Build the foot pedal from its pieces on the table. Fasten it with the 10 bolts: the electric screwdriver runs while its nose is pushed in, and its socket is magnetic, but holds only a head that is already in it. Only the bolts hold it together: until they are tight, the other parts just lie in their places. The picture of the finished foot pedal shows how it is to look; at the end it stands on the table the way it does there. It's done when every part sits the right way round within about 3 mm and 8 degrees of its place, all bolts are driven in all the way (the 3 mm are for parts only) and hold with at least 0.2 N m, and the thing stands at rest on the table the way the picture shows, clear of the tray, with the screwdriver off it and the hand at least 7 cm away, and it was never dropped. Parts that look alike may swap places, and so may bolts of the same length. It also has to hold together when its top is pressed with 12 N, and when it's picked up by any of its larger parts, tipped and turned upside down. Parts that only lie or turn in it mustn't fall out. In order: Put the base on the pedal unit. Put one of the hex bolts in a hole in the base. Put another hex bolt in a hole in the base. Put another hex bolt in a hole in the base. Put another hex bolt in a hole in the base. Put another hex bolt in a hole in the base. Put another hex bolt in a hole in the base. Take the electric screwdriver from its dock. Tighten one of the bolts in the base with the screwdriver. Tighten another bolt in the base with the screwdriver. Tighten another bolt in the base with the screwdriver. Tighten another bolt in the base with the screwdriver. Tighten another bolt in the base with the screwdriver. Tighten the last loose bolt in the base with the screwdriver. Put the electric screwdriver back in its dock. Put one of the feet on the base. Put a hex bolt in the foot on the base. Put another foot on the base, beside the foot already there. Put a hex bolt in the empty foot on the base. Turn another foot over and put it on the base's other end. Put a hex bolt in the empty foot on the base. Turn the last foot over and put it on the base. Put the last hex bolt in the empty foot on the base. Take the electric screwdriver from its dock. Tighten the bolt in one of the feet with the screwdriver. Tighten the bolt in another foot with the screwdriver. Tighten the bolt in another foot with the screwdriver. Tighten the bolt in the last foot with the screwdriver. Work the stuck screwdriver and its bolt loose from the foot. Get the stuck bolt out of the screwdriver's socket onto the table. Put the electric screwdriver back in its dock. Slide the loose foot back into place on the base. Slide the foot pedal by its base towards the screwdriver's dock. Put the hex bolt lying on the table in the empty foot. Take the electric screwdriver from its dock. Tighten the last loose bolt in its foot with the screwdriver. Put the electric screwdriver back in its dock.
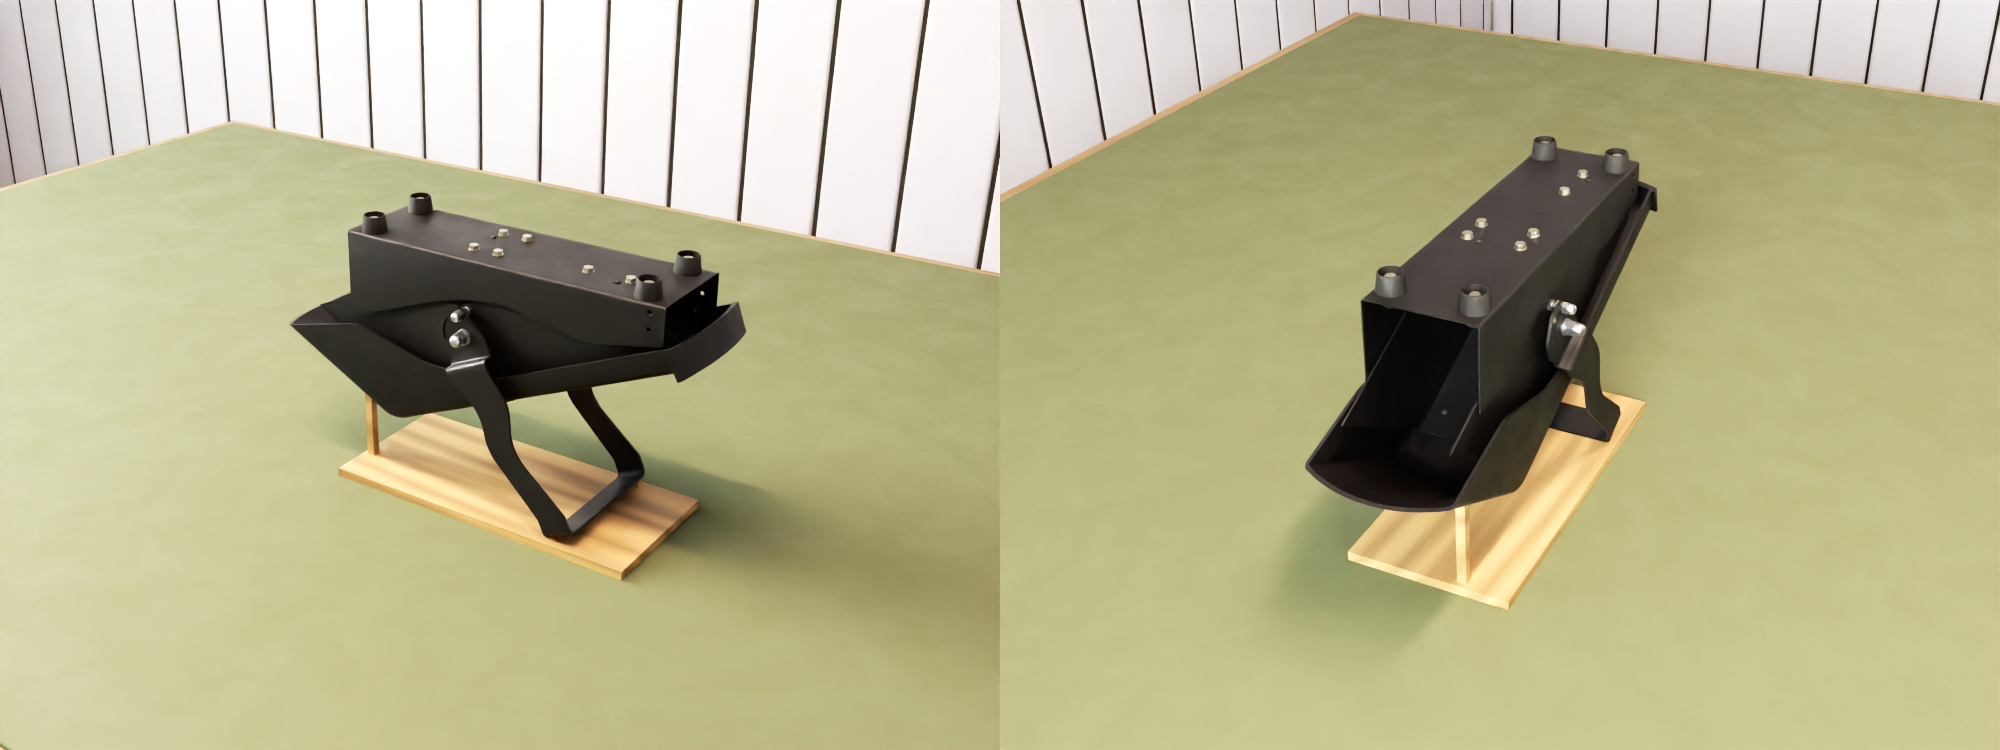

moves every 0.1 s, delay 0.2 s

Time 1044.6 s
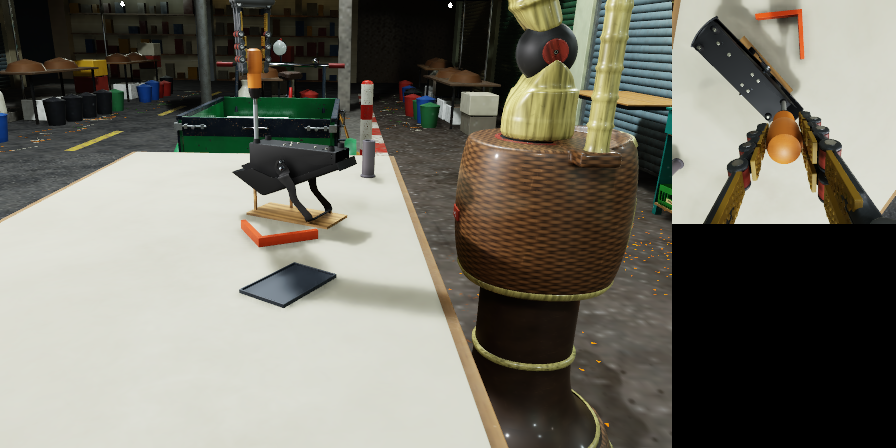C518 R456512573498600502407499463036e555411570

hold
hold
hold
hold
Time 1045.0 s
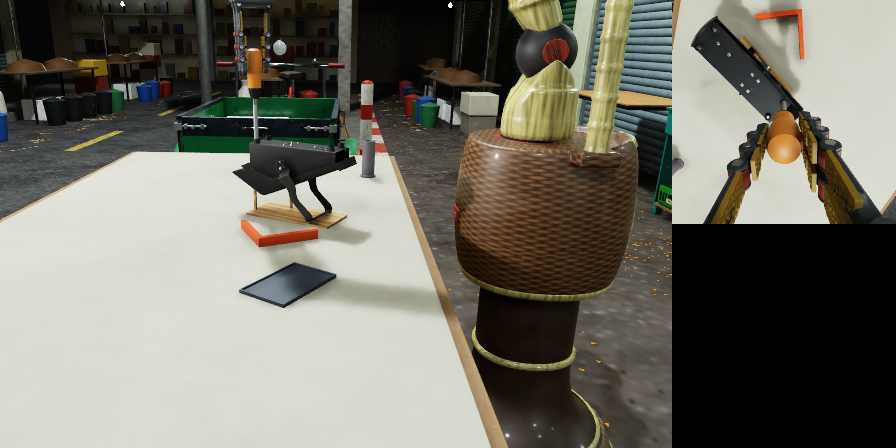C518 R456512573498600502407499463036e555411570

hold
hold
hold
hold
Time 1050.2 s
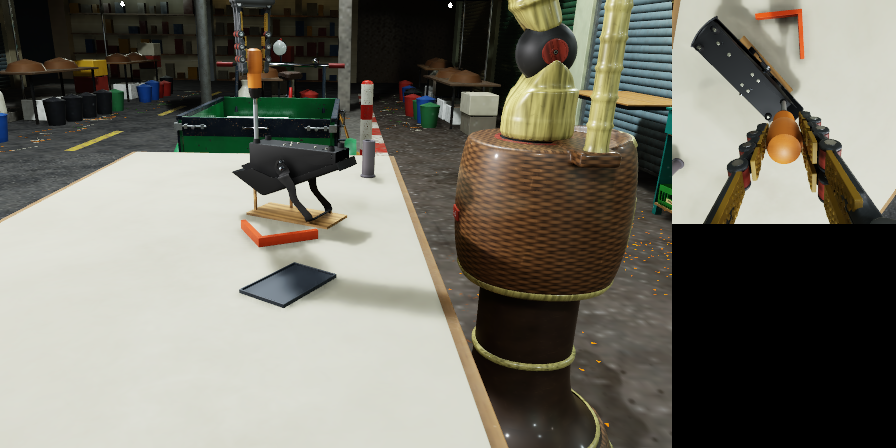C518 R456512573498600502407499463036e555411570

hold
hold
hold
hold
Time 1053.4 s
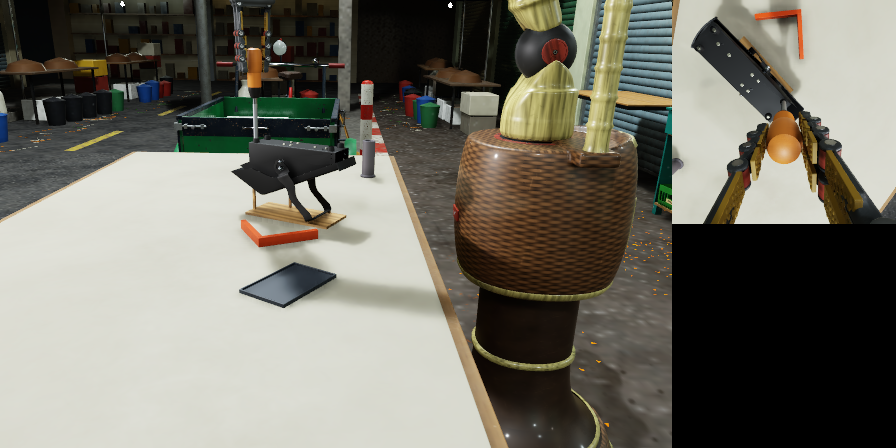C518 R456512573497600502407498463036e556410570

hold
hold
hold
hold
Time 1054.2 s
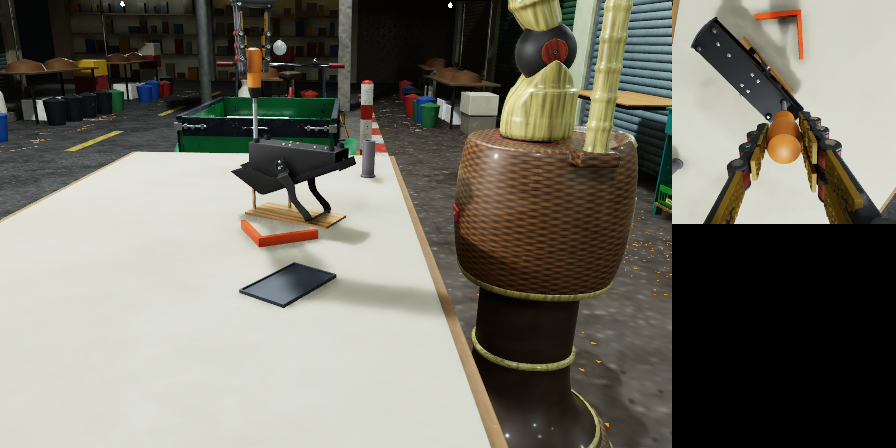C518 R456512573497600502407498463036e556410570

hold
hold
hold
hold
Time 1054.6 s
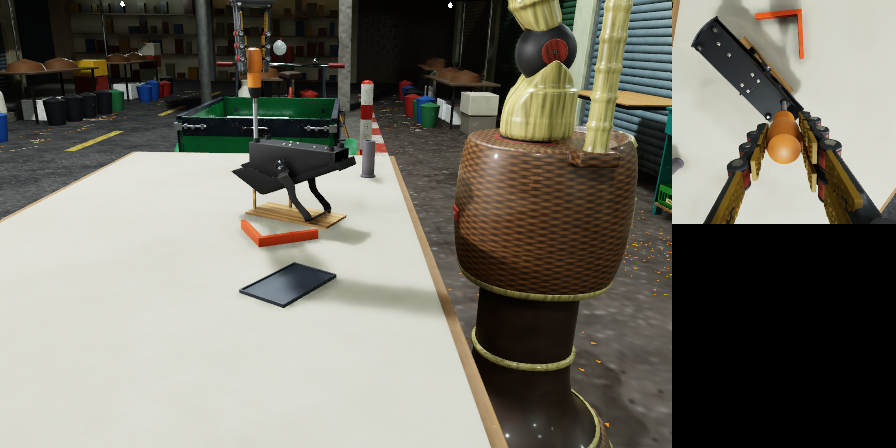C518 R456512573498600502407499463036e556410570

hold
hold
hold
hold
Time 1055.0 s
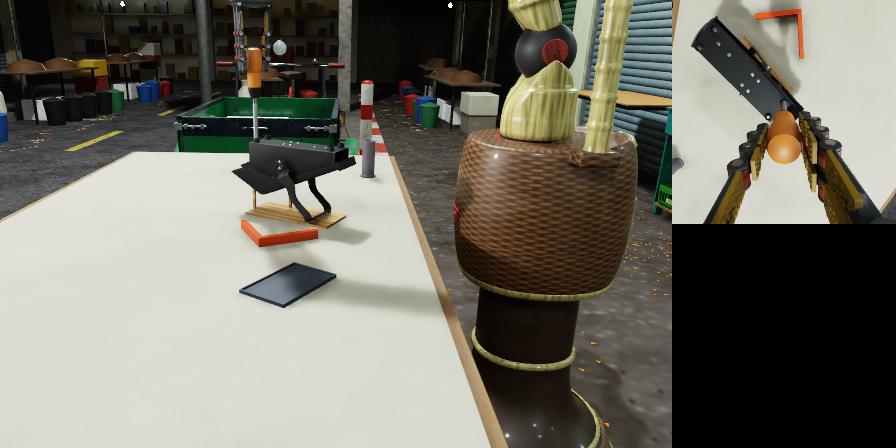C518 R456512573498600502407499463036e556410570

hold
hold
hold
hold
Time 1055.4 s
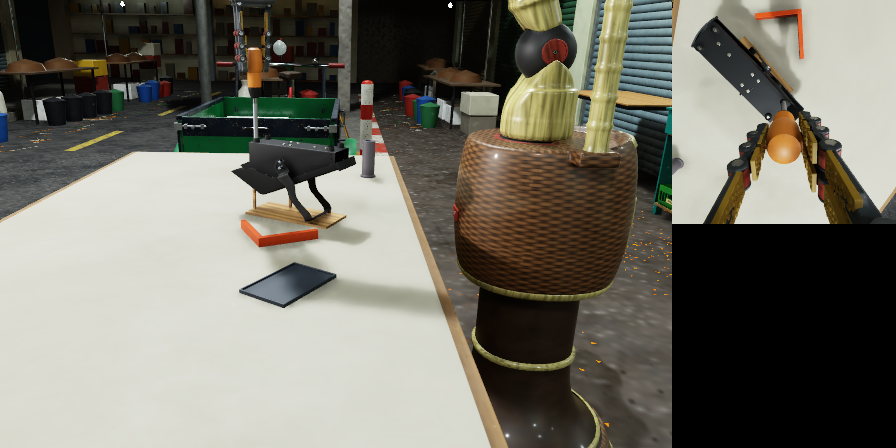C518 R456512573497600502407498463036e556410570

hold
hold
hold
hold
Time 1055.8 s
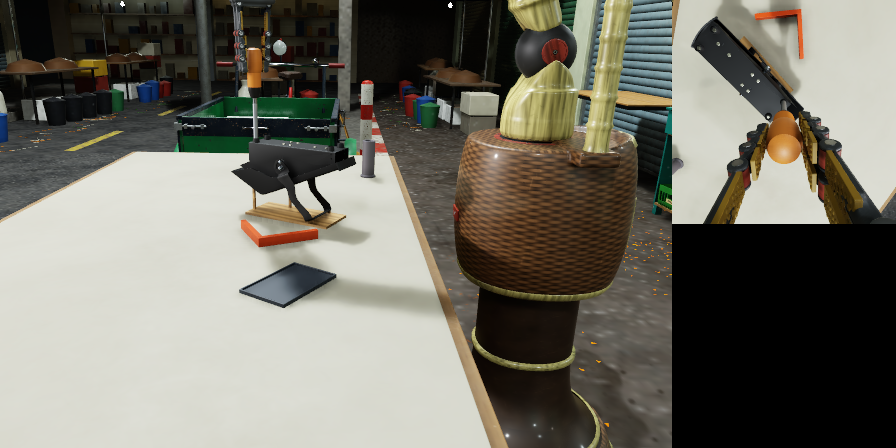C518 R456512573497600502407498463036e556410570

hold
hold
hold
hold
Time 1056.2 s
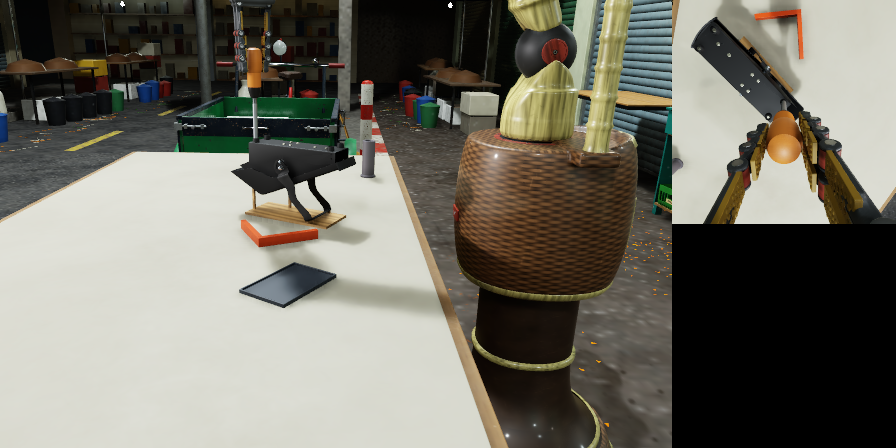C518 R456512573497600502407498463036e556410570

hold
hold
hold
hold
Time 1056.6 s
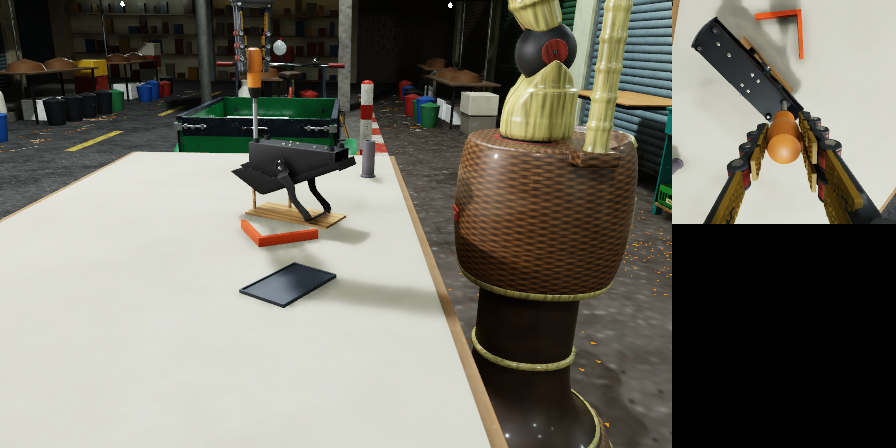C518 R456512573497600502407498463036e556410570

hold
hold
hold
hold
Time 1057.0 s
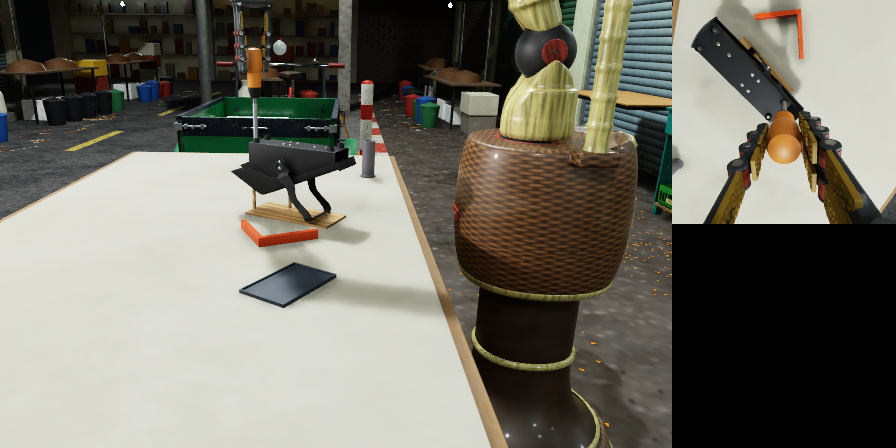C518 R456512573497600502407498463036e556410570

hold
hold
hold
hold
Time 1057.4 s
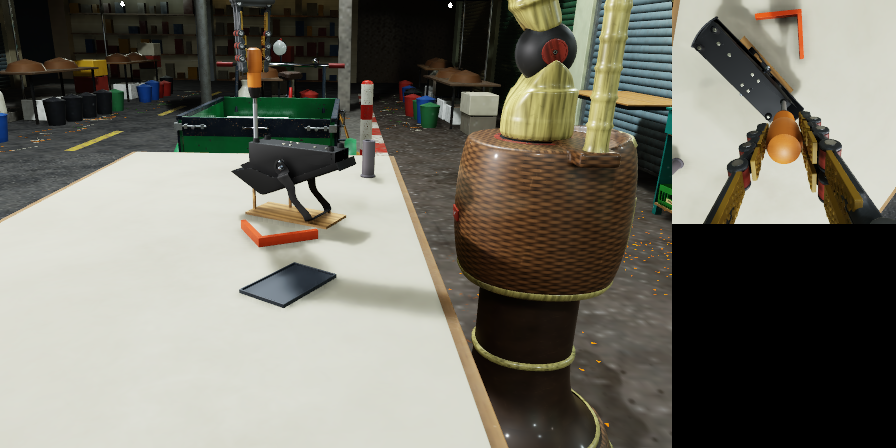C518 R456512573498600502407498463036e556410570

hold
hold
hold
hold
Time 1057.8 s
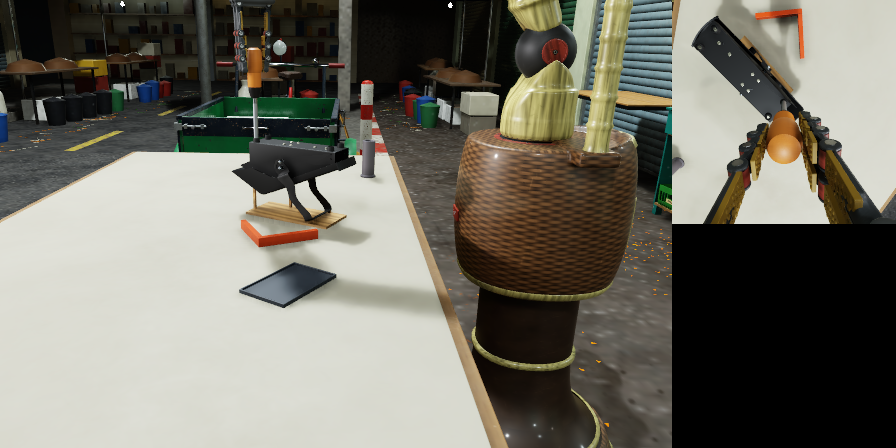C518 R456512573498600502407499463036e556410570

hold
hold
hold
hold
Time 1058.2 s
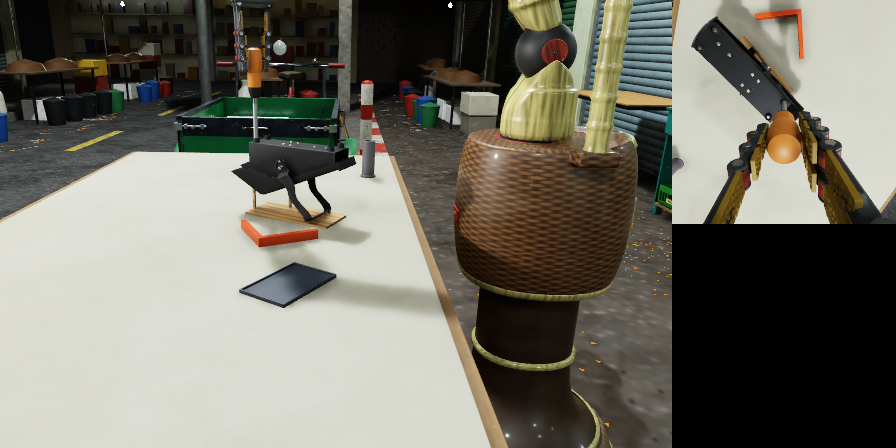C518 R456512573498600502407498463036e556410570

hold
hold
hold
hold
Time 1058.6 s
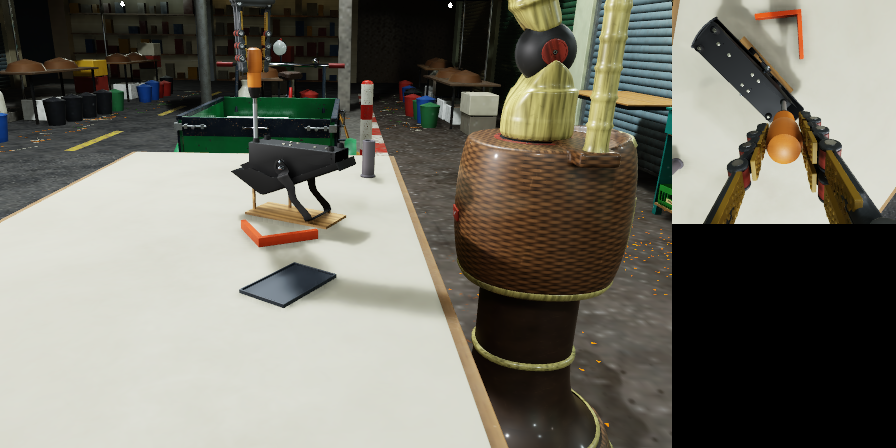C518 R456512573497600502407498463036e556410570

hold
hold
hold
hold
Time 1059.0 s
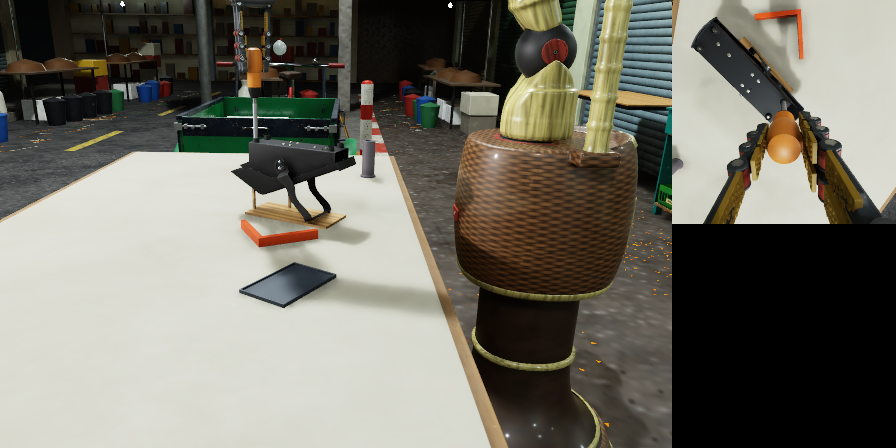C518 R456512573497600502407498463036e556410570

hold
hold
hold
hold
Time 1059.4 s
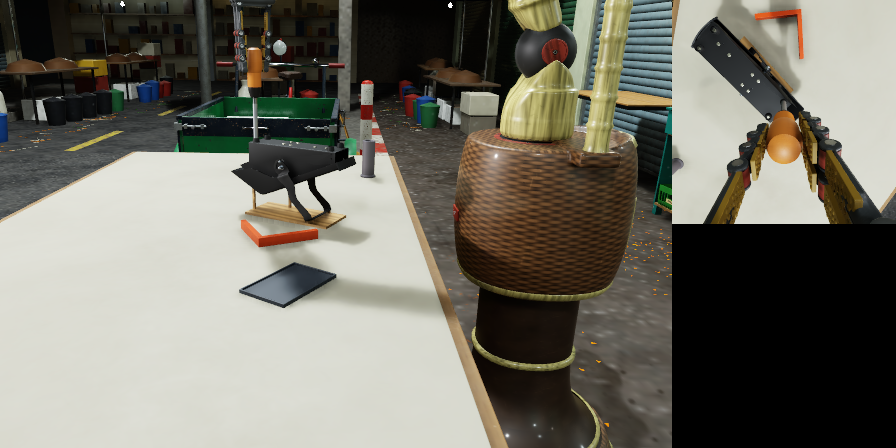C518 R456512573498600502407499463036e556410570

hold
hold
hold
hold
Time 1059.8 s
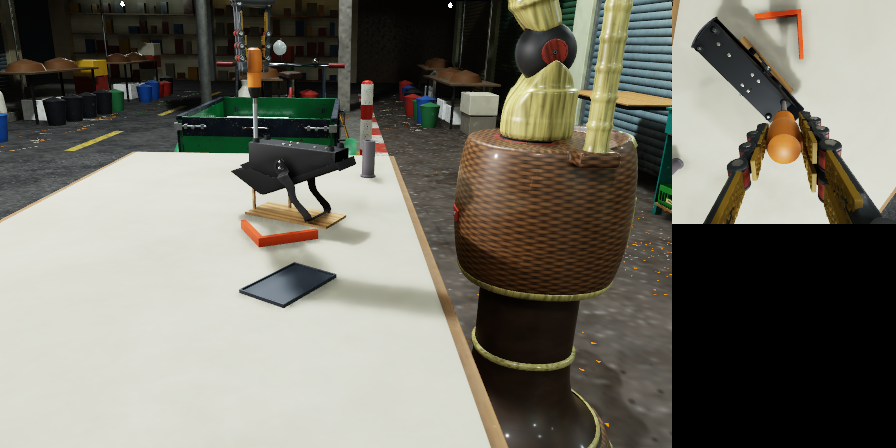C518 R456512573497600502407498463036e556410570

hold
hold
hold
hold
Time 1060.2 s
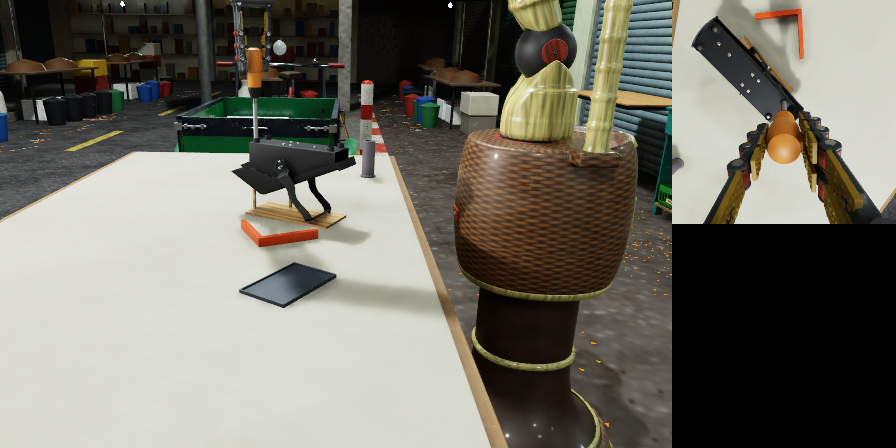C518 R456512573498600502407499463036e556410570

hold
hold
hold
hold
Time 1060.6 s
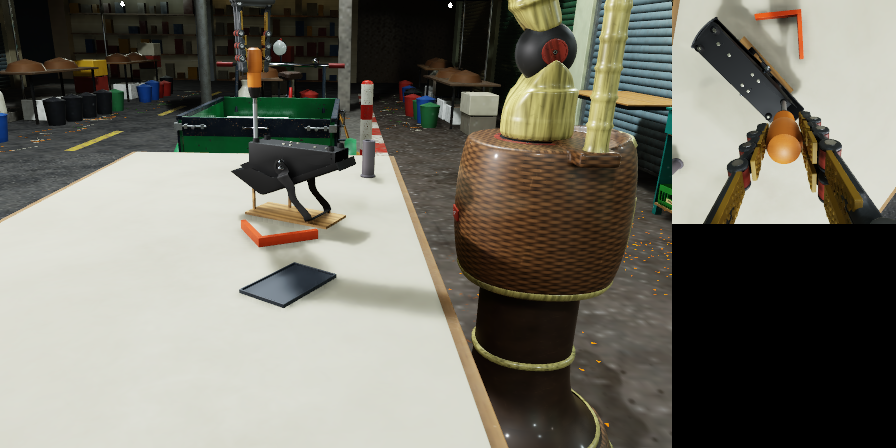C518 R456512573498600502407499463036e556410570

hold
hold
hold
hold
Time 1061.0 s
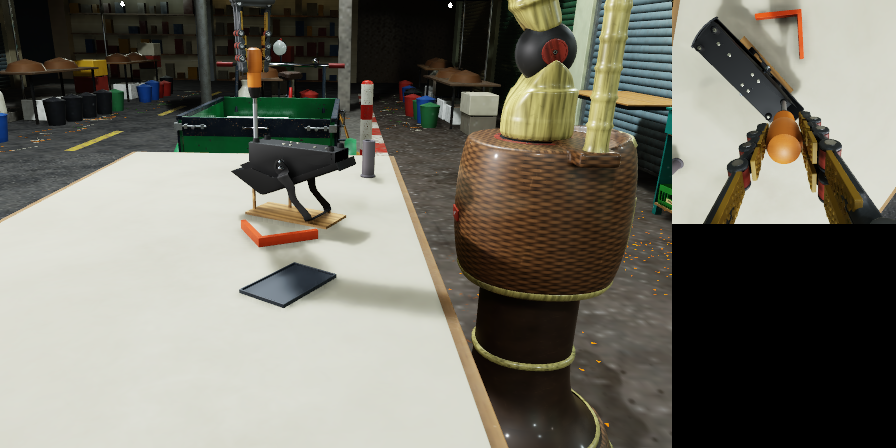C518 R456512573497600502407498463036e556410570

hold
hold
hold
hold
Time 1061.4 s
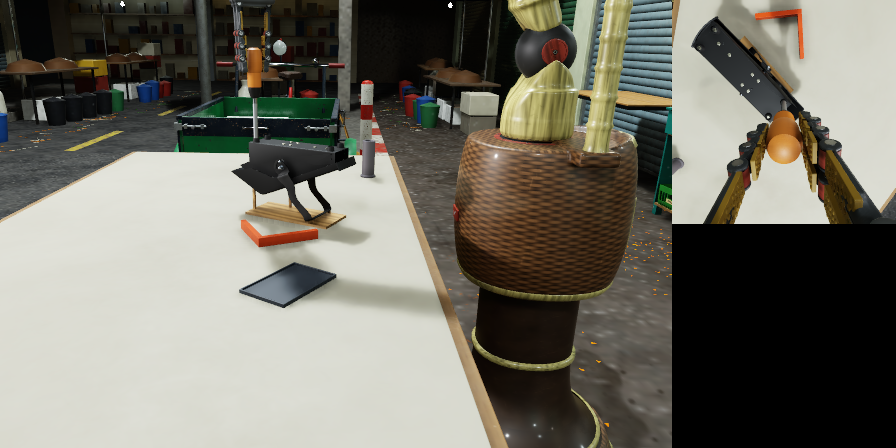C518 R456512573498600502407499463036e556410570

hold
hold
hold
hold
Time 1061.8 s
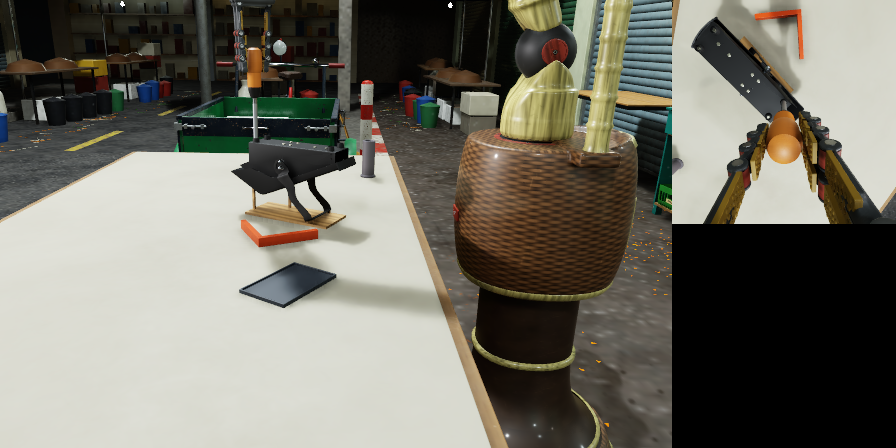C518 R456512573497600502407498463036e556410570

hold
hold
hold
hold
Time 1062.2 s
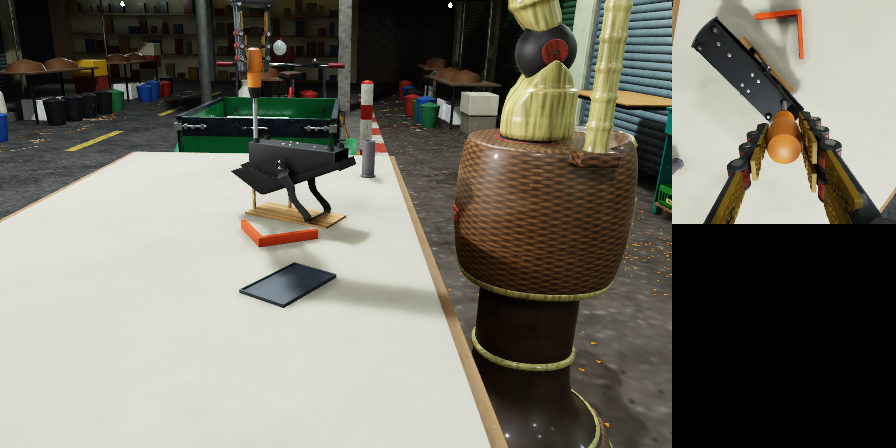C518 R456512573497600502407498463036e556410570

hold
hold
hold
hold
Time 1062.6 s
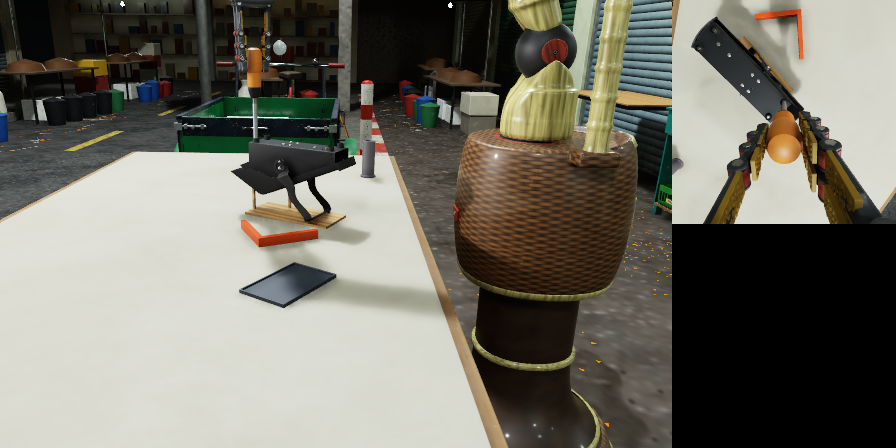C518 R456512573498600502407498463036e556410570

hold
hold
hold
hold
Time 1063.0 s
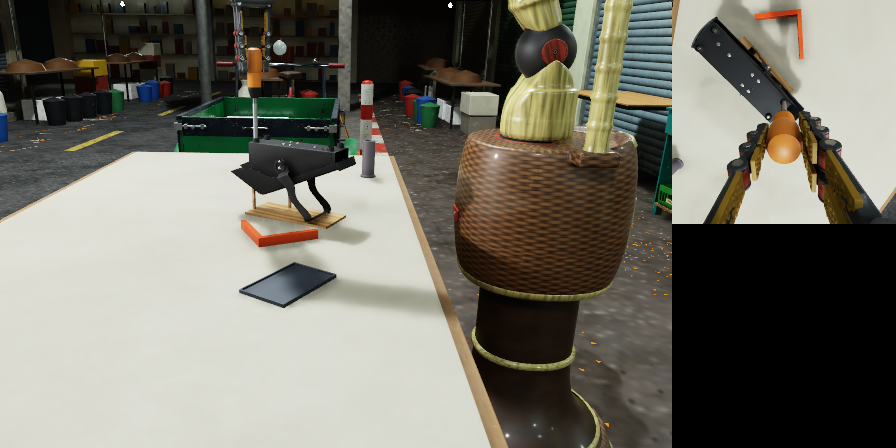C518 R456512573497600502407498463036e556410570

hold
hold
hold
hold
